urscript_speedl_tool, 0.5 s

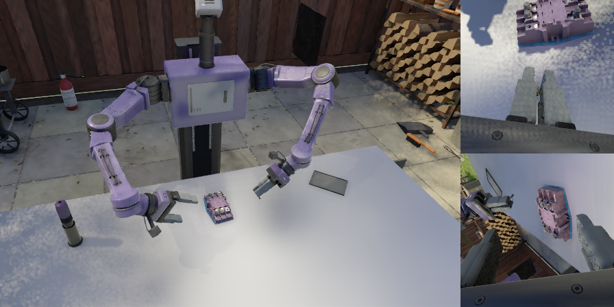R -110 818 730, 74 54 39, -54 83 -13, 86. L 142 884 888, -74 59 -32, -16 31 94, 10. Base. Camera 958, 3 62 78, 100 -4 0

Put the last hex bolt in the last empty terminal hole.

speedl(in_tool([0.000, 0.000, 0.000, 0.00, 0.00, 0.00]), a=5) # right
rq_move(22) # right
speedl(in_tool([0.089, -0.036, 0.154, 0.10, 0.51, -0.60]), a=5) # left
rq_move(255) # left
set_base([0.000, 0.000, 0.000])
